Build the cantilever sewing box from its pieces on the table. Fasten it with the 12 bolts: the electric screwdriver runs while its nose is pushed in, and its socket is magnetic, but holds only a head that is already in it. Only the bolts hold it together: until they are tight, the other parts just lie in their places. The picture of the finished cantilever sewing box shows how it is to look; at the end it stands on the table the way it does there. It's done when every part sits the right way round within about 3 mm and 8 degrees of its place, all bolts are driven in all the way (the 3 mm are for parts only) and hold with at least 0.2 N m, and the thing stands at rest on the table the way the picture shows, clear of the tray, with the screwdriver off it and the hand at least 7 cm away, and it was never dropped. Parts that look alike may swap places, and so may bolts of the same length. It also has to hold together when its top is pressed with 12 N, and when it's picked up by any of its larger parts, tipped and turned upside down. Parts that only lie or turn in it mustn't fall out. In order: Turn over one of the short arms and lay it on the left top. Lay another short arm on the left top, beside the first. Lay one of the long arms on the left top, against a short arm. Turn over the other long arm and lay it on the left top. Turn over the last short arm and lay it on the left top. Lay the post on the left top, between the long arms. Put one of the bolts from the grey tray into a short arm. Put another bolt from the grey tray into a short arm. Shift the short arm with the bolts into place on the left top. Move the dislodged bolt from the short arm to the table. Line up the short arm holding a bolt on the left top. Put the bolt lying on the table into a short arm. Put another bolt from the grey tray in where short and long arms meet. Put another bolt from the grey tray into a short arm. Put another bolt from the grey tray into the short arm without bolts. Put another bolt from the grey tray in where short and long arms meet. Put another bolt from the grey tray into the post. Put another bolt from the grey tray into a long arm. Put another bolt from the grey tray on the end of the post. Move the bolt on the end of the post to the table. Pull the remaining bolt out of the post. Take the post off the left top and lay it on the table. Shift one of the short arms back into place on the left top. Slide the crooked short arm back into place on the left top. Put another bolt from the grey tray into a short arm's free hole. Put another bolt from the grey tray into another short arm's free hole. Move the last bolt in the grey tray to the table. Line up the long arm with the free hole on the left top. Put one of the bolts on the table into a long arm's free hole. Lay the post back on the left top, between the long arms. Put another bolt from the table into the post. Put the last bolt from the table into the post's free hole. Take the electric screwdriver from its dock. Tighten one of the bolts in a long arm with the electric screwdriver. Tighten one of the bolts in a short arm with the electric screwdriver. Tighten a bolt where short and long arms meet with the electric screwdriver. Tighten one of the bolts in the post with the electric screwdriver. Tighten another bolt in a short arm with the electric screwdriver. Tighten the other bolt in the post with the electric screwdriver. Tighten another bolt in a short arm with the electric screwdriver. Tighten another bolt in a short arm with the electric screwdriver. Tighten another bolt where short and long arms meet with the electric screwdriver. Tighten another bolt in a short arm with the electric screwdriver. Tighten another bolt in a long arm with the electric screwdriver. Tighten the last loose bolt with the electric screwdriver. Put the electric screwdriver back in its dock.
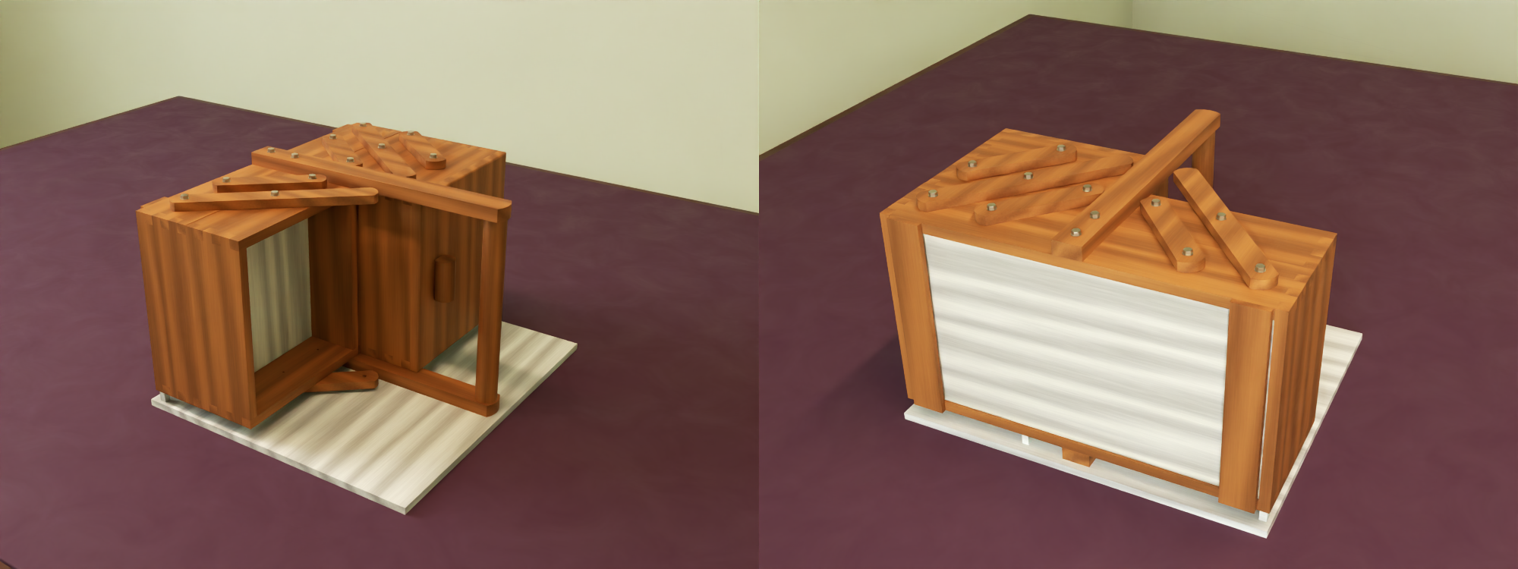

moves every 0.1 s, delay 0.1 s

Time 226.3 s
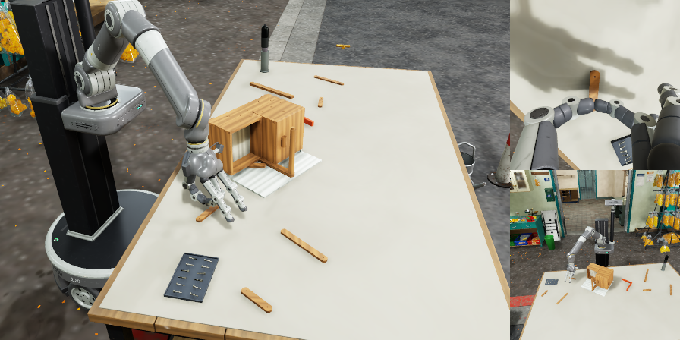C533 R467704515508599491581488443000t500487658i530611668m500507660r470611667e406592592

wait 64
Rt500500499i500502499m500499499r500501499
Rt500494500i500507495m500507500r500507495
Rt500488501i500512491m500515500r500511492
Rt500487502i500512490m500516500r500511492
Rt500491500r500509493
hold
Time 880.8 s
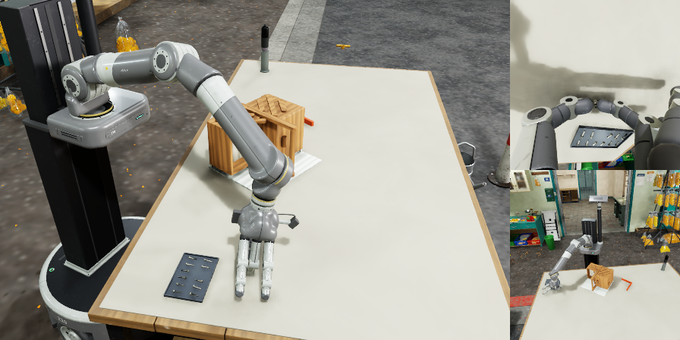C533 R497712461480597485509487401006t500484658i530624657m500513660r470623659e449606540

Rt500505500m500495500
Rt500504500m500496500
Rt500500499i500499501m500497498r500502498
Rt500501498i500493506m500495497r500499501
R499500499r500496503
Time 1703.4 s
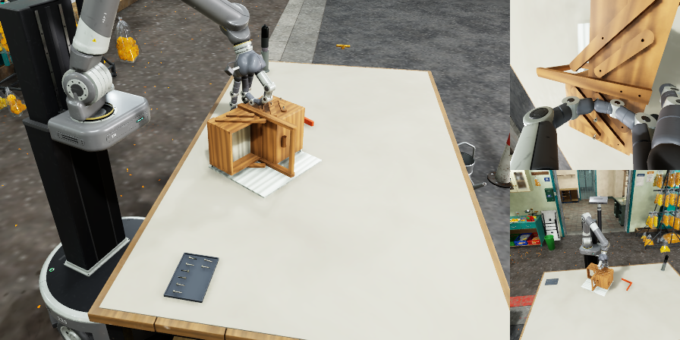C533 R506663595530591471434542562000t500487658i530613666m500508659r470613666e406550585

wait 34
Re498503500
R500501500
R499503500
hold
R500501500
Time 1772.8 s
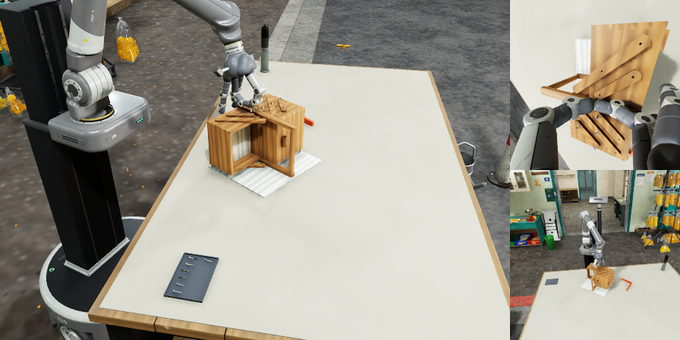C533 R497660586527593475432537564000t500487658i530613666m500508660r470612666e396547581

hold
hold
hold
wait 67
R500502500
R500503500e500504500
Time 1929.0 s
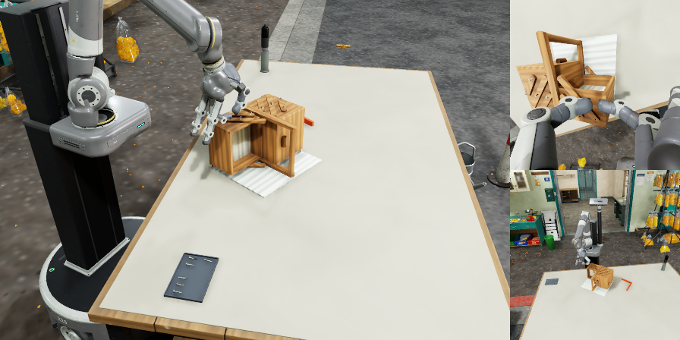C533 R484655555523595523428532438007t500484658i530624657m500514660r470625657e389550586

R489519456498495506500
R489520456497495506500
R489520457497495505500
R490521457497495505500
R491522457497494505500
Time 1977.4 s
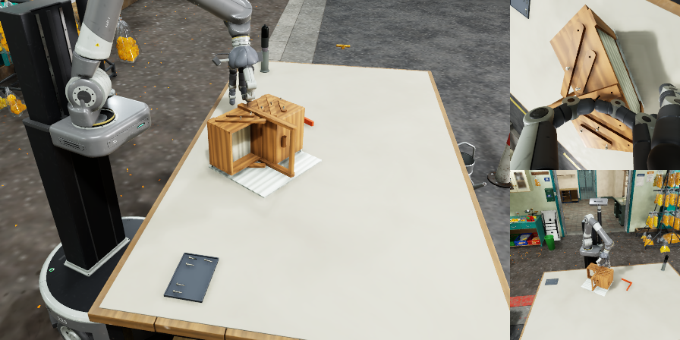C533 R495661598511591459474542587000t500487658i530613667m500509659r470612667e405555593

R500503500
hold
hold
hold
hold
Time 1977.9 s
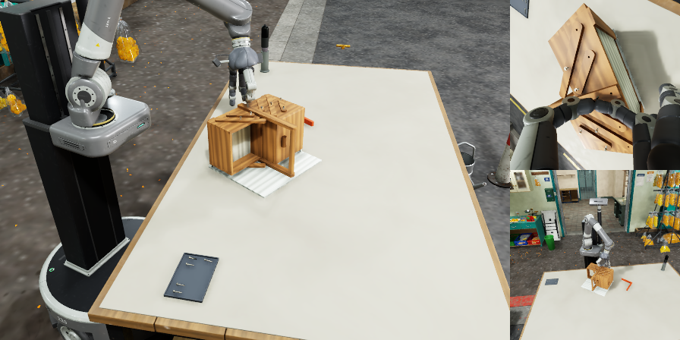C533 R495662598511591459474542587000t500487658i530613667m500508659r470612667e406555593

hold
hold
hold
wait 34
Re498503502
R500502500
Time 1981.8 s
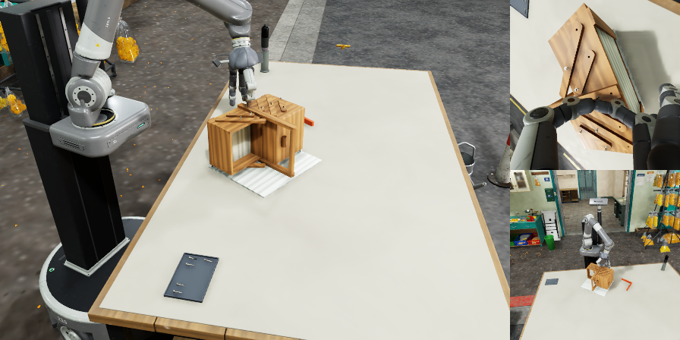C533 R495662598511591459474542587000t500487658i530613667m500508659r470612667e406555593

R500504500
R500504499e500504500
hold
hold
hold
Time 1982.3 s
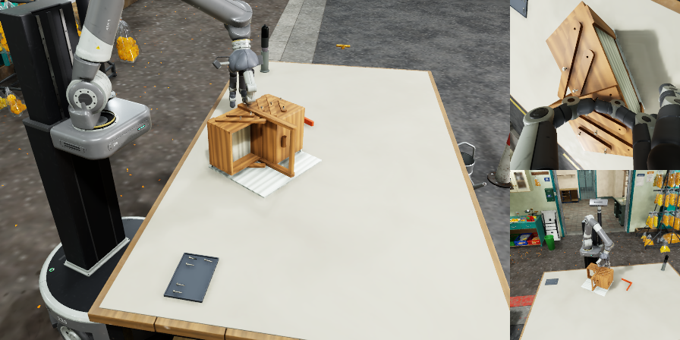C533 R495663598511591459474542587000t500487658i530613667m500508659r470612667e405557593

hold
hold
hold
hold
hold
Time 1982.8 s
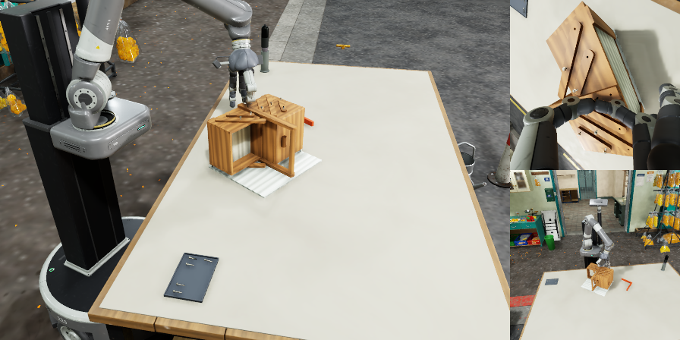C533 R495663598511591459474542587000t500487658i530613667m500508659r470612667e405557593

hold
hold
hold
hold
hold
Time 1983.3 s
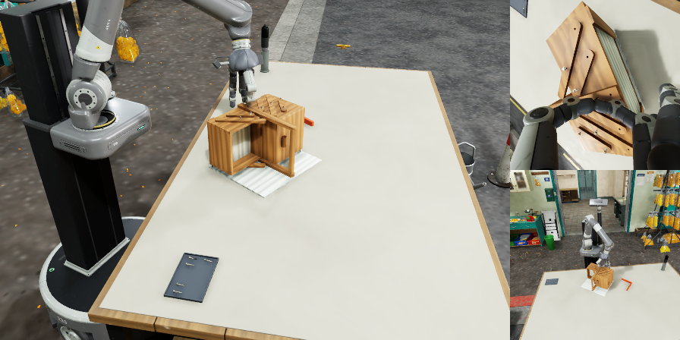C533 R495663598511591459474542587000t500487658i530613667m500508659r470612667e405557593

hold
hold
hold
hold
hold
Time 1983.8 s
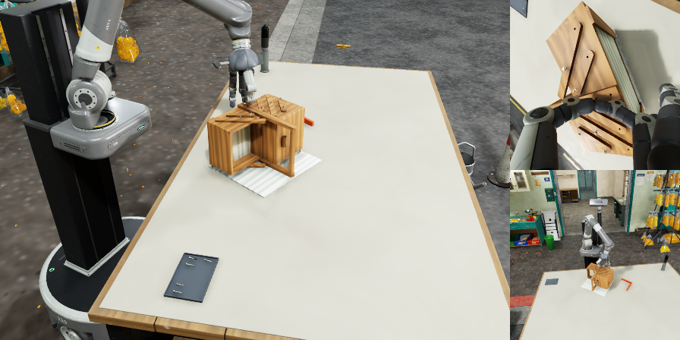C533 R495663598511591459474542587000t500487658i530613667m500508659r470612667e405557593

hold
Rt500501500m500499500
Rt500498500m500502500
hold
hold
Ri500505496m500503500r500505496
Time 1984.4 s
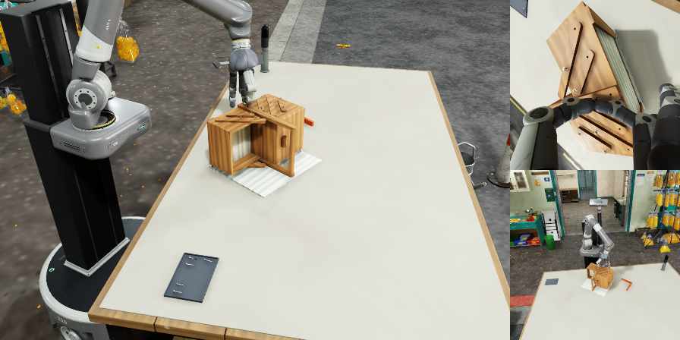C533 R495663598511591459474542587000t500486658i530613667m500509659r470612667e405557593

Ri500508493m500502501r500509493
Ri500509493m500502501r500510492
Ri500507494r500508494
Ri500505496
Rr500502498
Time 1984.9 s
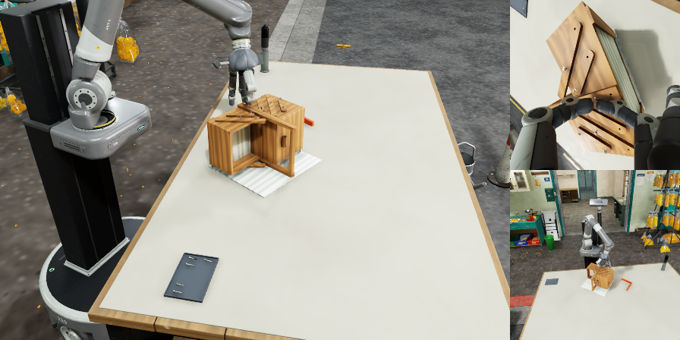C533 R495663598511591459474542587003t500486658i530622659m500512660r470622659e405557593

hold
Rr500501499
hold
hold
hold
hold
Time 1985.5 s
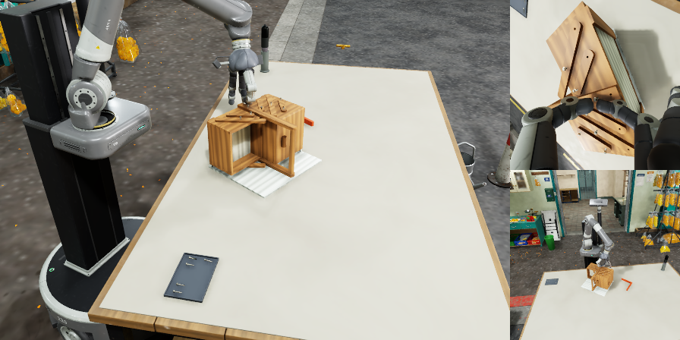C533 R495663598511591459474542587003t500486657i530625657m500512660r470625657e405557593

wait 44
R500499500t500498500m500502500
R500498501
R499497501
R499495501
R499493501
R500492501
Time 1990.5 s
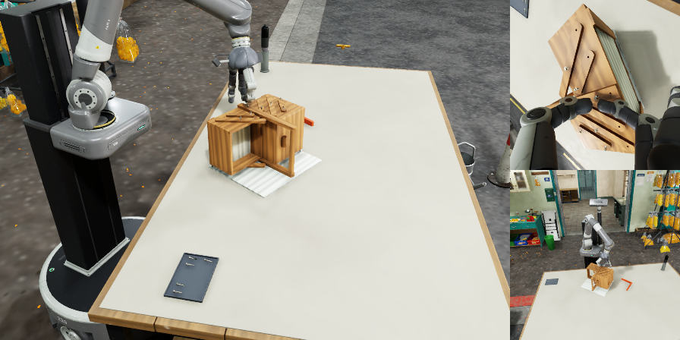C533 R495661599511591459474542587007t500484658i530625657m500514660r470625657e405557593

R500492501
R500495500
hold
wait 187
R500499500
R500497500
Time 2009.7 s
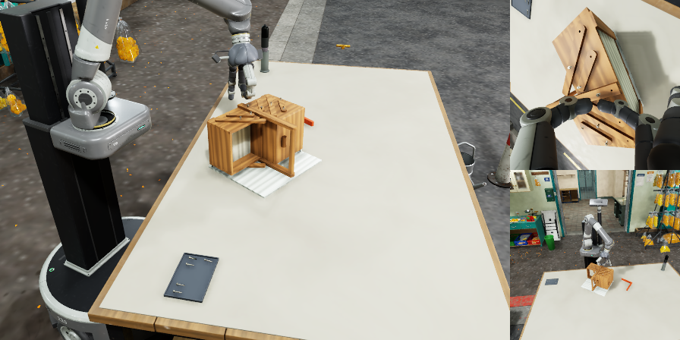C533 R495659599511591459474542587007t500484658i530625657m500514660r470625657e403556593

R499494500
R499489500
R499482498501501500500
R498479493501504501500t500501500
R496480486503509501500
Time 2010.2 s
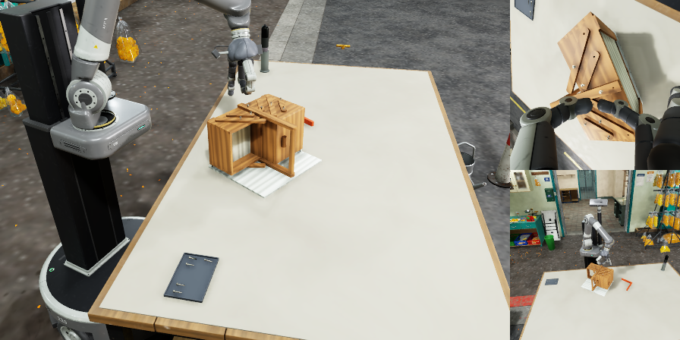C533 R495654599511591460475541587007t500484658i530625657m500514660r470625657e401555593

R496485478505514501500
R494493469507520501500
R493500463508525501500
R491505459509527500500
R490507456510528499500
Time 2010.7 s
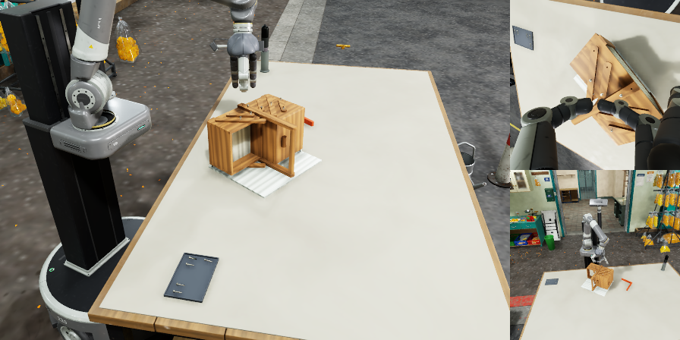C533 R492647585498595469503531595006t500485658i530625657m500514660r470625657e399555589

R489508455510529498500
R490509455509528497500
R489509455508528495500
R488509456508528494500
R488509457507528494500
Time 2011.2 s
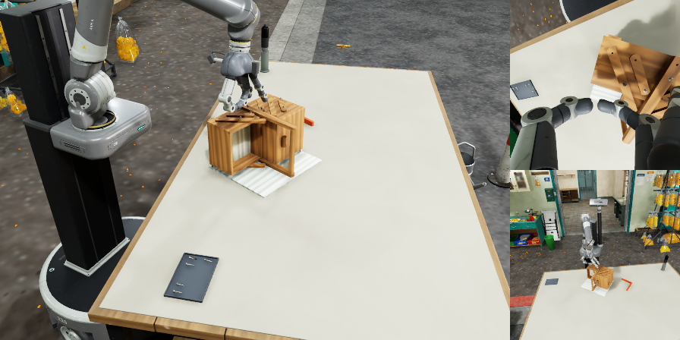C533 R486652561492599490555513582006t500485658i530625657m500514660r470625657e398554582

R487511458505528495500
R487515458503529496500
R487518457501528497500
R488520456500528498500
R488520456500528499500
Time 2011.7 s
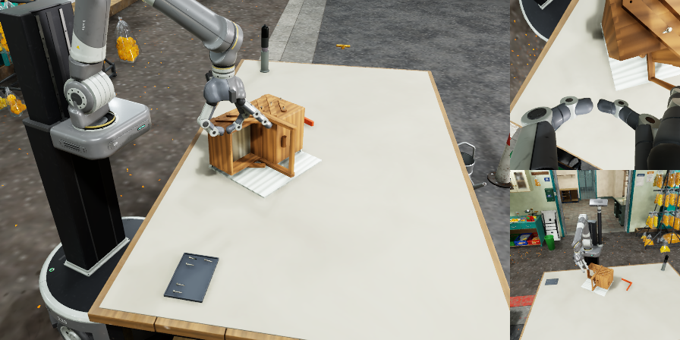C533 R479660537499600501591501541006t500485658i530625657m500514660r470625657e397554576

R488521457500528500500
R488521457500529500500
R489521458499529499500
R489522459499528499500
R489521459500528499500
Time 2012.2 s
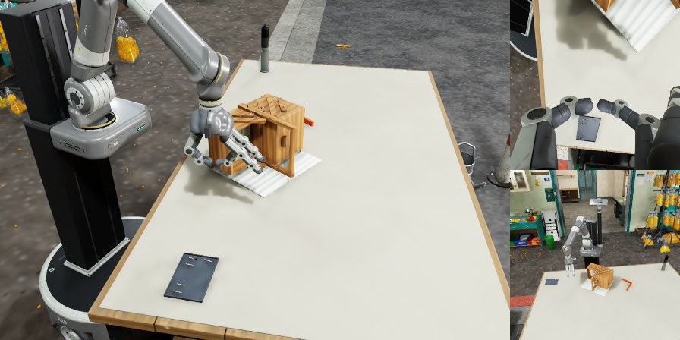C533 R473671513500600501599500485006t500485658i530625657m500514660r470625657e404558568

R489520458501528498500
R488520458501528497500
R488521458500528496500
R489522457500528495500
R489522456500529494500
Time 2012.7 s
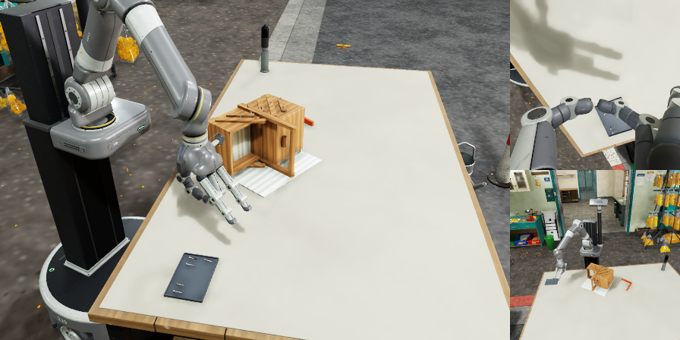C533 R467683489505600502576498435006t500485658i530625657m500514660r470625657e412565557

R488522457500529494500
R487522457499528494500
R486522458498528494500
R487521459497528494500
R488521461497527494500
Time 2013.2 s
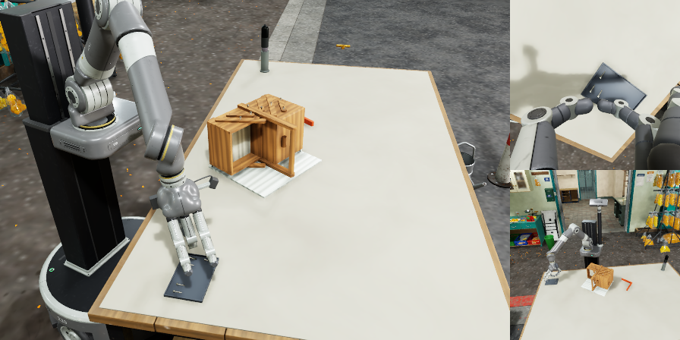C533 R459696464514599496529492405006t500485658i530625657m500514660r470625657e416574543

R490520464497525495500
R493518471497520496500
R496514480497515497500
R498509489498508498500
R500506495499503499500
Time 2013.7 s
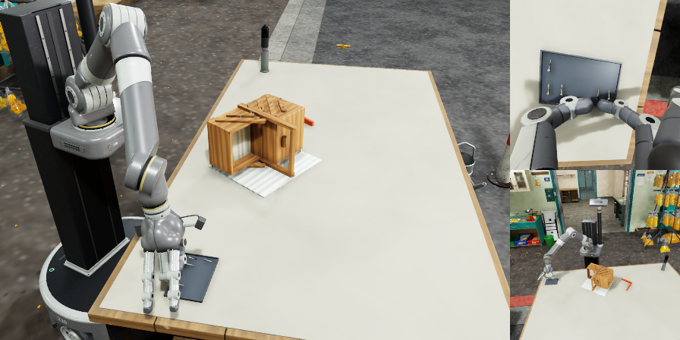C533 R454706446518597485485488402006t500485658i530625657m500514660r470625657e420583535

R501502499499501500500
hold
hold
R500500500
hold
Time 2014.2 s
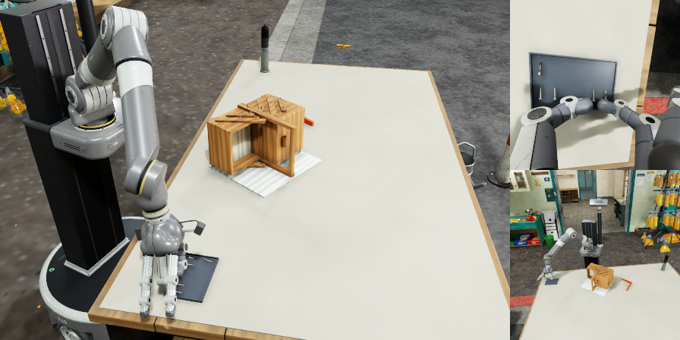C533 R454708444518597484482487402006t500485658i530625657m500514660r470625657e421584534

hold
R500500500
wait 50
R500502500
R500504501
R500505501
R499505501
R499505500
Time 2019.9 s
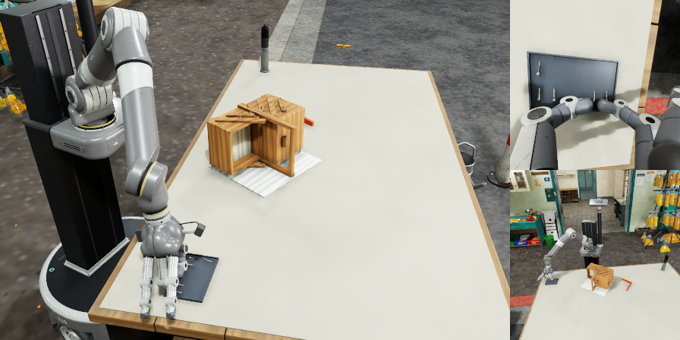C533 R454709445518597484482487402006t500485658i530625657m500514660r470625657e421584534

R500504500
R501503500
R500502500
R500502500
R500502500
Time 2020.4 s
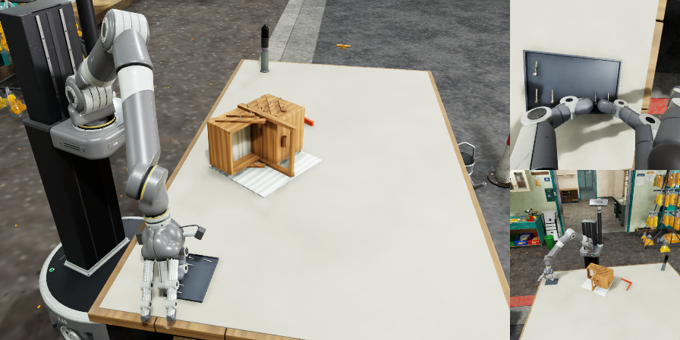C533 R454711445518597484482487402006t500485657i530625657m500514660r470625657e421585533

R500500500
Rt500499501
hold
Rt500499501
hold
hold
Rt500499501
hold
hold
hold
hold
Rt500498502
hold
hold
hold
hold
hold
Rt500499501
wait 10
R501501501
R501501503
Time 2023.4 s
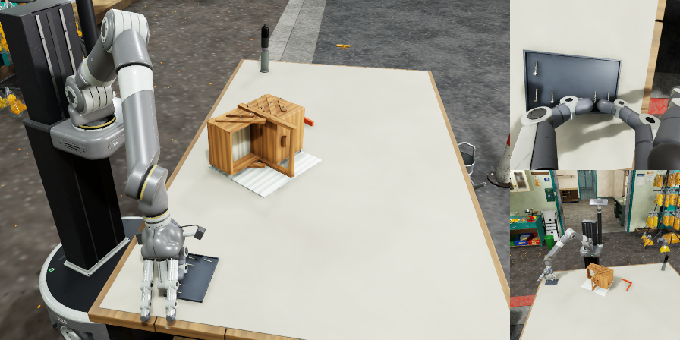C533 R454711445518597484482487402006t500484658i530625657m500514660r470625657e421585533

R501501504t500498500
R501500504t500502500m500497500
Rt500504500m500495500
Rm500495500
Rt500505500m500495500
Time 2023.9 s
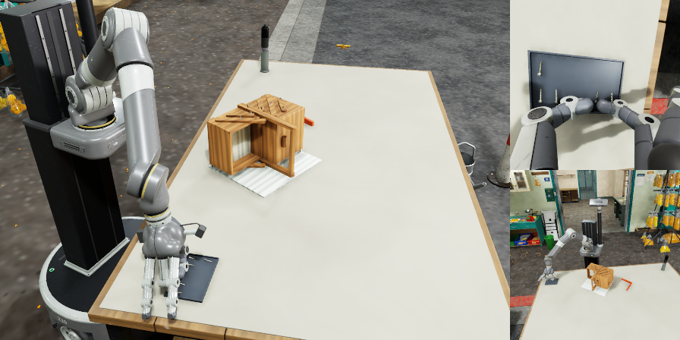C533 R454711446518597484482487402003t500486658i530625657m500512660r470625657e421584534

Rt500501500m500499500
Rt500501499i500498502m500497498r500497502
Rt500501498i500494505m500496497r500493506
R500499500t500503498i500493506m500495497r500493506
R500498500t500503498i500493506r500492506
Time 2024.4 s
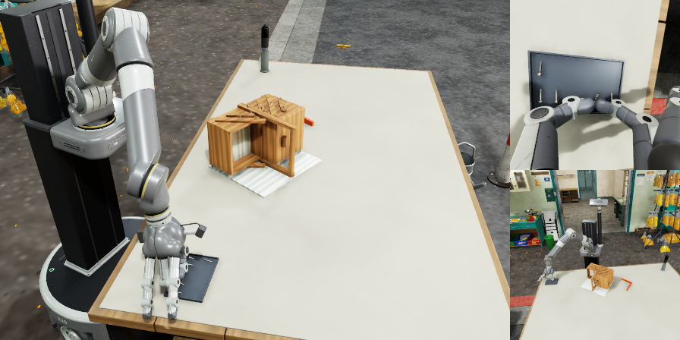C533 R454711446518597484482487402000t500487658i530623659m500510660r470622659e421584534

R500495500i500492506r500492506
R500493500i500494504r500492506
R500490500i500497502r500492505
R500488500i500496502r500494504
R500489500i500495503
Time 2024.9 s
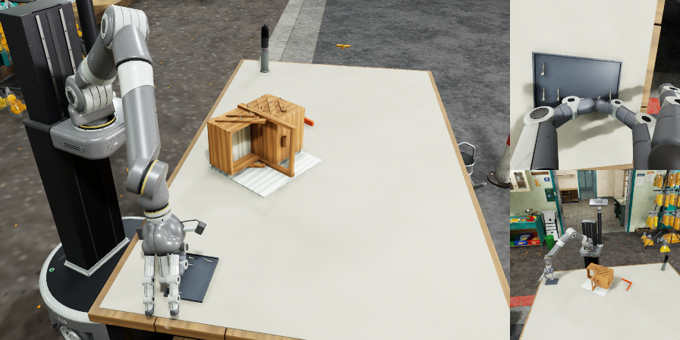C533 R454708446518597484482487402000t500487658i530612667m500508659r470611668e421583535

R500491500r500497501
R500495500i500495503r500498501
R500498500
hold
hold
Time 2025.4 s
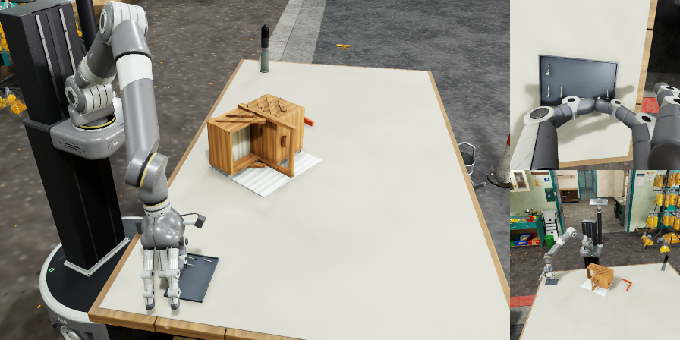C533 R454704446518597484482487402000t500487658i530606671m500508659r470606671e420581536

Re492498496
hold
hold
hold
hold
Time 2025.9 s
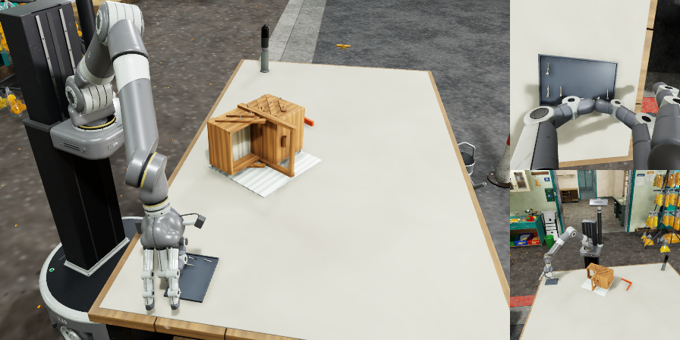C533 R454704446518597484482487402000t500487658i530605671m500508659r470605671e418581535

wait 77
Ri500501500m500497499
R500499500t500502499i500502499r500501499
R500498501i500503498r500503499
R501495504500499500500i500503498r500504498
R504491511501496501500i500503498r500503498
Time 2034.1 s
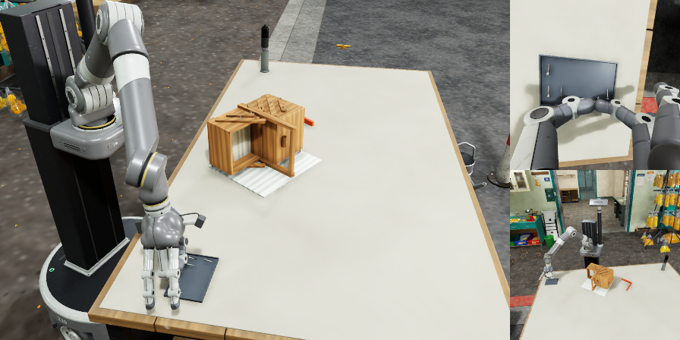C533 R454704446518597484482487402000t500487658i530607670m500508660r470607670e418581536

R507487520501493501500i500503498r500502498
R510484530501491502500m500498499r500502498
R513482538502489502500i500502498r500503498
R514481542502487503500i500502499
R514481543502487503500
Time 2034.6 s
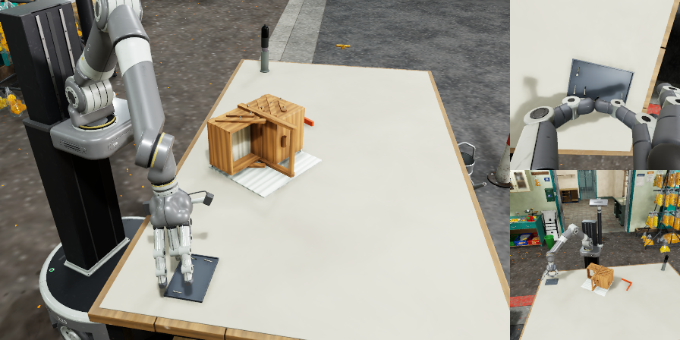C533 R459696460518598488497488401000t500487658i530610668m500508660r470611667e416573544

R515481544502487503500
R515480544502486504500
R515479544502486504500
R516479543502486503500
R516479544502486503500i500500499
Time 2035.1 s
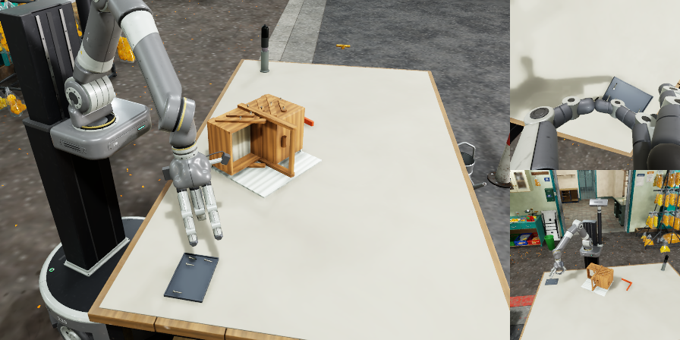C533 R468685484515599494523491403000t500487658i530612667m500508660r470612667e411564558

R515480545501486504500
R515480545501486504500r500501500
R515480546501487504500
R516481546502487504500i500501500
R516480546502486504500r500500499
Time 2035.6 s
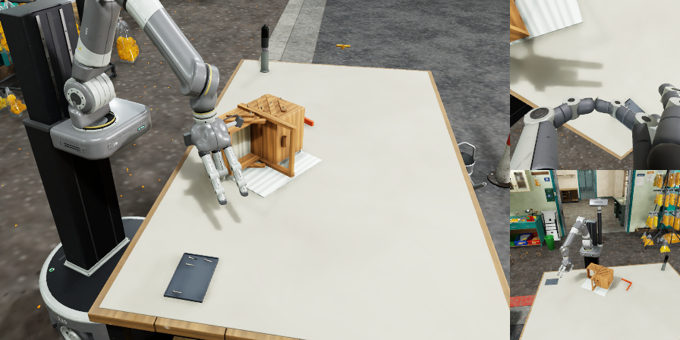C533 R476674509510600499548494413000t500487658i530612666m500508660r470614666e405559570

R516480545502486505500r500502498
R516481544503486506500r500501499
R516482544504486507500r500499500
R516483545504487507500r500498501
R515481545504487507500r500499501
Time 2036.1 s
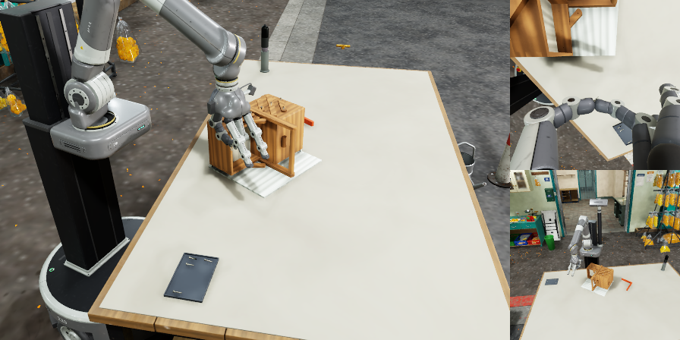C533 R485663535500600504570503429000t500488658i530613666m500508660r470614665e404557576

R515480543504486506500
R516481542503486506500
R516483542503487506500
R517486545504487506500
R516489547504486506500
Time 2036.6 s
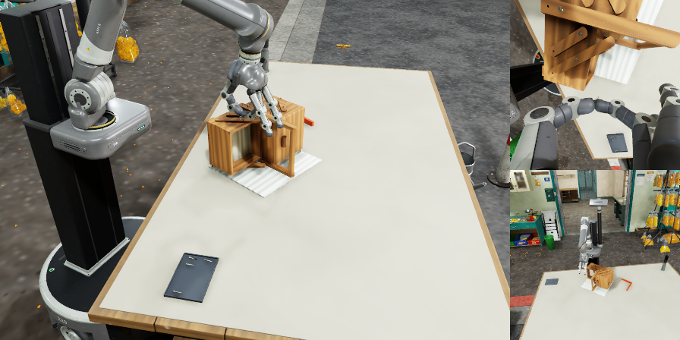C533 R494652559487599508585515450000t500488658i530613666m500508660r470613666e410559580

R517492548503485506500
R517493549502485506500
R518494549502486506500
R518496548502486506500
R517497548502486506500
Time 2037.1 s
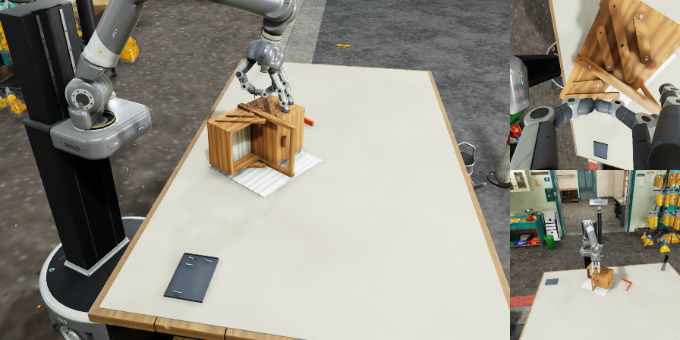C533 R503647586473596507593528476000t500488658i530613666m500508660r470613666e423566586

R516497548501486506500
R515499546501486506500
R515503544501487506500
R513509536500489505500
R509516527500491503500
